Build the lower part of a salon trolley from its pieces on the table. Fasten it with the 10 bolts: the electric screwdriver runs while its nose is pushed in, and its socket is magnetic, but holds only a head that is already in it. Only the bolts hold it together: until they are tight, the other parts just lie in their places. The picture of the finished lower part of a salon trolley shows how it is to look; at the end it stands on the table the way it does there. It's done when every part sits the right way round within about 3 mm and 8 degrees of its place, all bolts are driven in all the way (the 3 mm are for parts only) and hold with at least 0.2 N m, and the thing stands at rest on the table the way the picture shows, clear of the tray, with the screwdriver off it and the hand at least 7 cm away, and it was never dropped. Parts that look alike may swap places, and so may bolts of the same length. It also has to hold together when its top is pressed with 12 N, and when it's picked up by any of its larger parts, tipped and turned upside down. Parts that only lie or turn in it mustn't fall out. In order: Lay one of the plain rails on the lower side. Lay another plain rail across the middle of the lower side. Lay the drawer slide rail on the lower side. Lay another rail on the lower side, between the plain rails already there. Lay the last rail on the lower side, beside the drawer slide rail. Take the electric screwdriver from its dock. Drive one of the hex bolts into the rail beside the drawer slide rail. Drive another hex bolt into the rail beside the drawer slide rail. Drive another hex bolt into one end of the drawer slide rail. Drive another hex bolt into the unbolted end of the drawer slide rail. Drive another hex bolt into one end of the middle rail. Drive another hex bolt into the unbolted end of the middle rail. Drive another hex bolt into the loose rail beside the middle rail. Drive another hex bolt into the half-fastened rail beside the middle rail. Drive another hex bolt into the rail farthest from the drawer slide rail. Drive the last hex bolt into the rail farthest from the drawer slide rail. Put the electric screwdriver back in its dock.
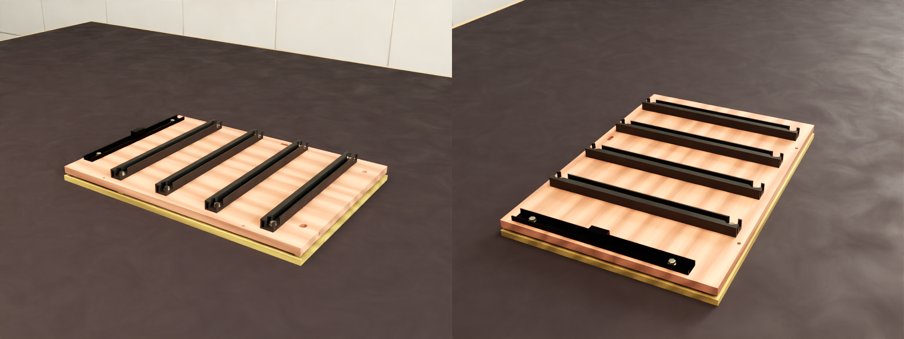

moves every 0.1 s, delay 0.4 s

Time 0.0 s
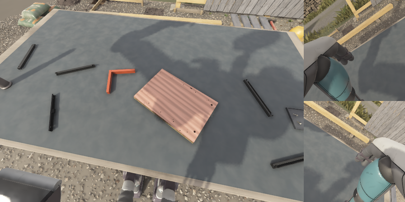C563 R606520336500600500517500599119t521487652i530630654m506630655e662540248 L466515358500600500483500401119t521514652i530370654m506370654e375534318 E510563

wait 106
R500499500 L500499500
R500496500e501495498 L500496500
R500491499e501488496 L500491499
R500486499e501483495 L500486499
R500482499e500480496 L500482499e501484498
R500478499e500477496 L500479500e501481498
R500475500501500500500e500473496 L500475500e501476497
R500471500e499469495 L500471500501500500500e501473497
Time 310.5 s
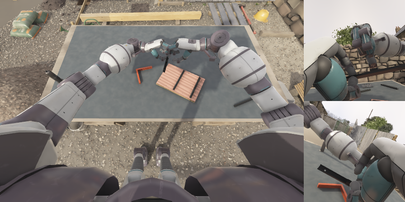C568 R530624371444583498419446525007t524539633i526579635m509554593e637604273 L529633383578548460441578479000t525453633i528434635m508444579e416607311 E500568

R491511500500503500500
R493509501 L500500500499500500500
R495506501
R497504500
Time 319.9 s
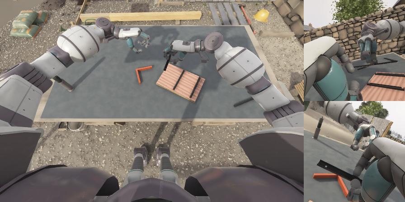C568 R527631375456590504417458536001t524543633i527571635m509556579e638602274 L488622388559576475419555478010t524464634i526420635m508446593e380586305 E500568

R498538510499506485500 L455492498505495517500
R498539508499505487500 L455491498505495517500
R499536507499504490500 L454491498505495516500
R498532506500503493500e488506506 L454493498505495516500
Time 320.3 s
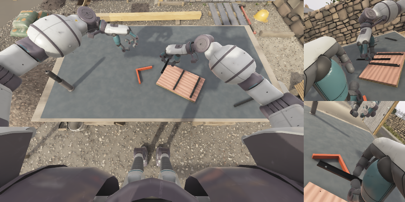C568 R526644379478598503413479545001t524543633i527571635m509556579e635600282 L468620387541590484410536475010t524464634i526420635m508446593e365572299 E500568

R498526504500502496500 L458494499505496515500
R499520501 L463494498504496514500
R501516499 L472497498502497510500
R501509499 L482497500502498506500
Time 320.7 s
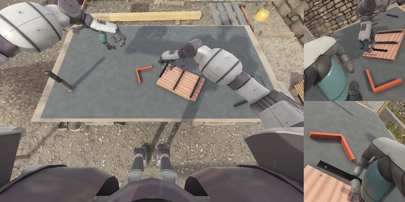C568 R526661383495600501414495552001t524543633i527571635m509556579e628603286 L448617386519598494406516470010t524464634i526420635m508446593e354560292 E500568

L491499501501499504500
hold
R500500500 L500500500
hold
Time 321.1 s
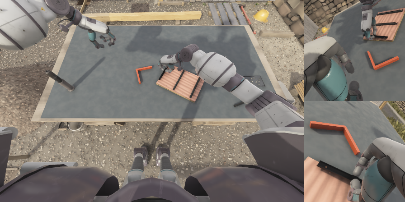C568 R526669384497600501415497553001t524543633i527571635m509556579e626605287 L433616386502600499406502465010t524464634i526420635m508446593e348552286 E500568

hold
hold
hold
hold
hold
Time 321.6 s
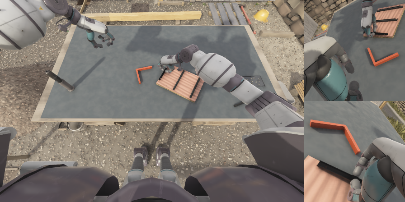C568 R526669383497600502415497553001t524543633i527571635m509556579e625606287 L431615386500600500406500465010t524464634i526420635m508446593e348551285 E500568

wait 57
Rt501504498
hold
hold
hold
hold
hold
hold
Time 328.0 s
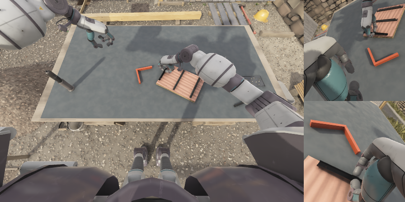C568 R526669383497600502415497553001t524543633i527571635m509556579e626606287 L431615386500600500406500465010t524464634i526420635m508446593e348551285 E500568

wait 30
R500502500499500501500
R500504501496500502500
R500505501494500503500
R500505502493500504500
R501505501494500503500
R501503500
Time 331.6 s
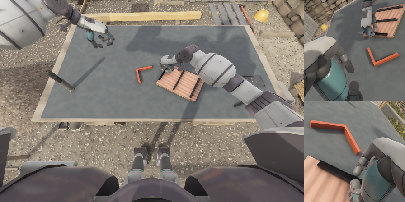C568 R526670383496600499415497553001t524543633i527571635m509556579e625606287 L431615386500600500406500465010t524464634i526420635m508446593e348551285 E500568

R500502500
R500502500
R500502500
Rt500504499
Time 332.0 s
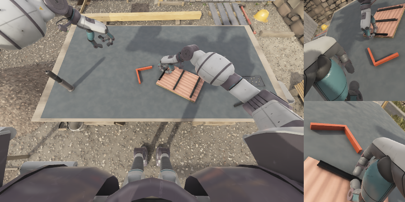C568 R526672383492599492415497553001t524543633i527571635m509556579e623606288 L431616386500600500406500465010t524464634i526420635m508446593e348551285 E500568

Rt500502500i500499500m500499503
Rt500500501i500502500
Rt500499500
Rt500498500i500502500
Rt500498500i500502500
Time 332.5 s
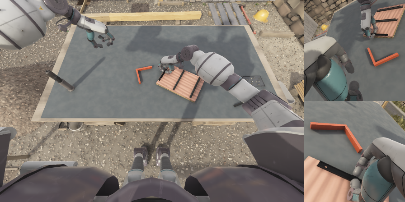C568 R526672384492599492415497553000t525543633i527571635m509556579e623607289 L431615386500600500406500465010t524464634i526420635m508446593e348551285 E500568

Rt500498500i500502500
Rt500495500i499504500
Rt500495500
Rt500497500
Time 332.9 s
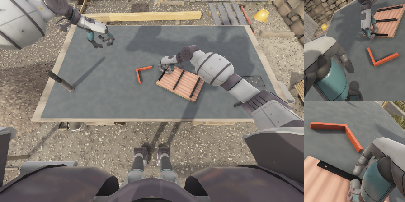C568 R526673383492599492415498553001t525542633i527573635m509555581e623607288 L431615386500600500406500465010t524464634i526420635m508446593e348551285 E500568

hold
hold
hold
hold
hold
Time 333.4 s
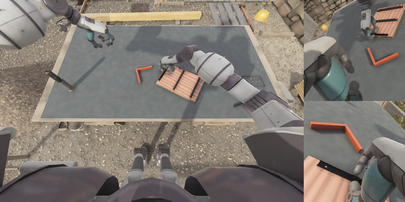C568 R526673383492599492415497553008t524537633i526577635m509555581e623607288 L431615386500600500406500465010t524464634i526420635m508446593e348551285 E500568

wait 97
R500500499
R498500496501500500500
R496500491502500499500t500501500m500500503
R493499485503500498500t500502500m500500507
R490498480504500498500m500500507
R489498478505500498500m500500507
R490498480505500497500
R491499484504500498500m500500503
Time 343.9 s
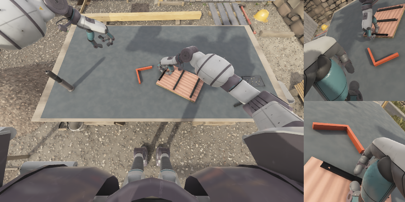C568 R525673380493600494415497553007t524538633i526577635m509555585e624607286 L431615386500600500406500465010t524464634i526420635m508446593e348551285 E500568

R493499489503500499500
R497500494m500500501
R501500498
R503501500
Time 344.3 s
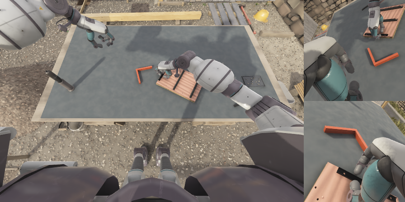C568 R520672372497600501415496553006t525539633i526577635m509555592e627609281 L431615386500600500406500465010t524464634i526420635m508446593e348551285 E500568

R503502499
hold
hold
R499500501
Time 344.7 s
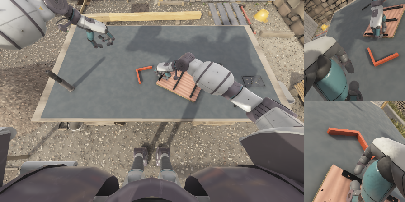C568 R520672371497600503415496553006t525539633i526577635m509554592e627609280 L431615386500600500406500465010t524464634i526420635m508446593e348551285 E500568

hold
hold
hold
hold
hold
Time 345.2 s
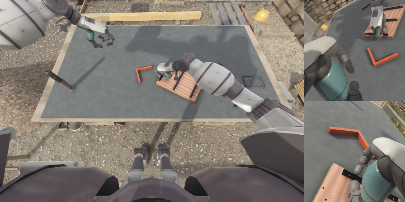C568 R520672370497600502415496553006t525539633i526577635m509555592e627609280 L431615386500600500406500465010t524464634i526420635m508446593e348551285 E500568

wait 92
R501500503
R503500507
R506500511
R508499516
R510499519
R511498520
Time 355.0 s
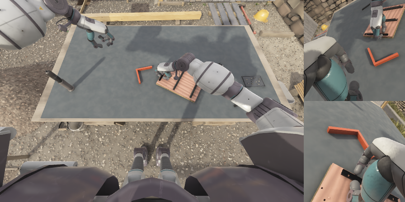C568 R521672371497600502415496553006t525539633i526577635m509555592e627609280 L431615386500600500406500465010t524464634i526420635m508446593e348551285 E500568

R511499519
R510499518
R509500518
R509500519
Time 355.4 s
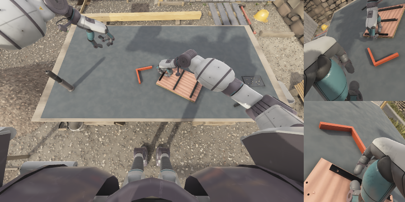C568 R525672379497600502415496553006t525539633i526577635m509555592e626607284 L431615386500600500406500465010t524464634i526420635m508446593e348551285 E500568

R509501520e496494512
R509501520500500499500
R508500517
R506501511
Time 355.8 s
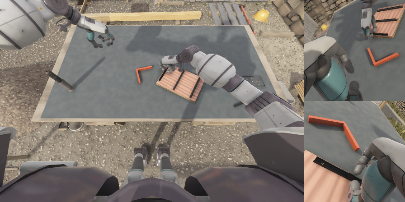C568 R528672386497600502415496553006t525539633i526577635m509555592e625606286 L431615386500600500406500465010t524464634i526420635m508446593e348551285 E500568

R504500507
R500499504
R498500502
hold
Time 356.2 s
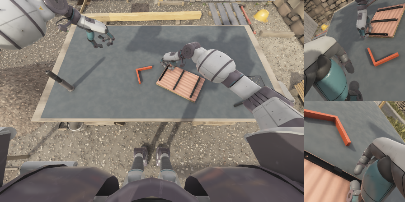C568 R532672394497600502415497553006t525539633i526577635m509555592e623604291 L431616386500600500406500465010t524464634i526420635m508446593e348551285 E500568

hold
R501500500
R502500499
hold
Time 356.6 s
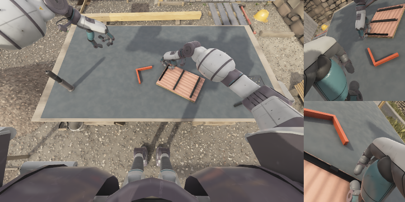C568 R532672395498600502415497553006t525539633i526577635m509555592e622604292 L431615386500600500406500465010t524464634i526420635m508446593e348551285 E500568

hold
hold
hold
hold
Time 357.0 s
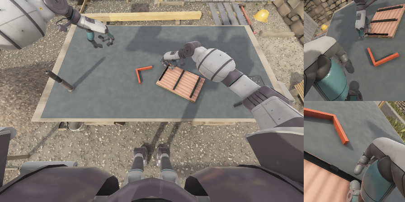C568 R533672395498600502415497553006t525539633i526577635m509555592e622604292 L431615386500600500406500465010t524464634i526420635m508446593e348551285 E500568

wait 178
R500499500
R501497500
R501492500
R500486500
R500479501
R500472501
R500467501
R500466502
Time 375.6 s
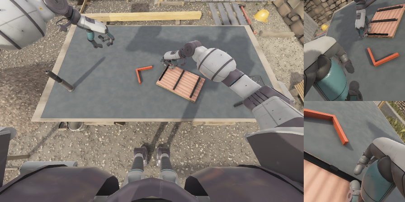C568 R533671395498600502415497553006t525539633i526577635m509555592e623603292 L431615386500600500406500465010t524464634i526420635m508446593e348551285 E500568

R500470501
R500479500
R500488500
R500495500
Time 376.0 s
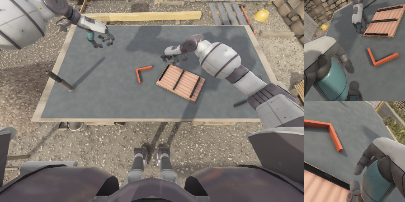C568 R533659395498600503415497553006t525539633i526577635m509555592e625600293 L431615386500600500406500465010t524464634i526420635m508446593e348551285 E500568

hold
hold
hold
hold
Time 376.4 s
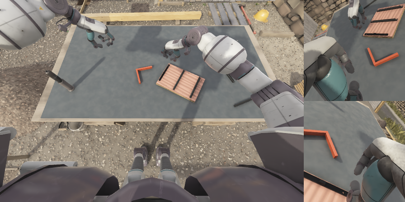C568 R533650396498600502415497553006t525539633i526577635m509555592e627597294 L431615386500600500406500465010t524464634i526420635m508446593e348552285 E500568

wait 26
R500499501
R499497502500501500500
R498494504501503499500e495506499
R497491505502505499500e491512498
R497489506502507499500e489515497
R499486508502509498500e487517497
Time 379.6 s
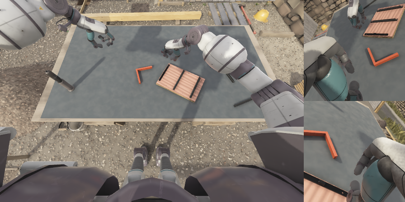C568 R532649396498600502415497553006t525539633i526577635m509555592e627597295 L431615386500600500406500465010t524464634i526420635m508446593e348551285 E500568

R503484510502511498500e484519495
R507482512503514498500e482522493
R512480513503518498500e480523491
R519481512503521499500e478526489
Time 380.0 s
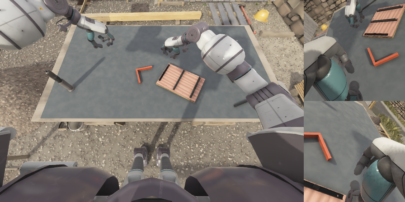C568 R532644399500600505421497561006t525539633i526577635m509555592e623602293 L431615386500600500406500465010t524464634i526420635m508446593e348551285 E500568

R528480511503525499500e477527487
R537482509503528499500e476528484
R546483505503531500500e475528482
R555487500502534501500e474527480
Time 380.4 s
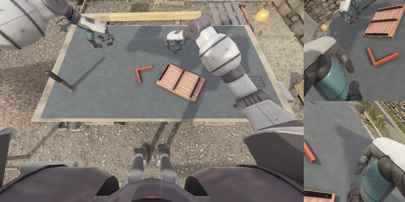C568 R537636404502600508439495579006t525539633i526577635m509555592e614612290 L431615386500600500406500465010t524464634i526420635m508446593e348551285 E500568

R563492493501537502500e474527479
R568495486501539502500e474525478
R572501478500540502500e474523476
R573504470499540502500e475521476
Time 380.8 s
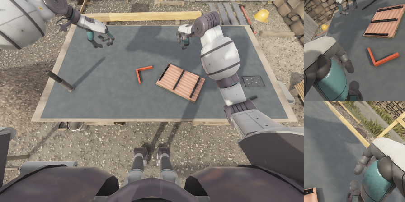C568 R556629407504599509479492597006t525539633i526577635m509555592e604624282 L431615386500600500406500465010t524464634i526420635m508446593e348551285 E500568

R571508462499539501500e476519476
R567512457498538500500e478518476
R562513454498536500500e480515478
R555513452498533500500e482512480
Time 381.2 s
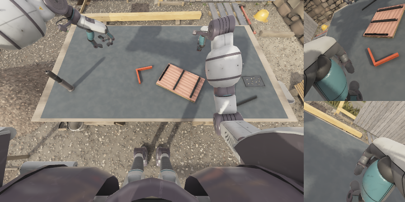C568 R586629398502600508536492593006t525539633i526577635m509555592e593634272 L431615386500600500406500465010t524464634i526420635m508446593e348551285 E500568

R547513453497529500500e484510482
R538511457497525499500
R530509463497521498500e490506488
R522507471498515498500
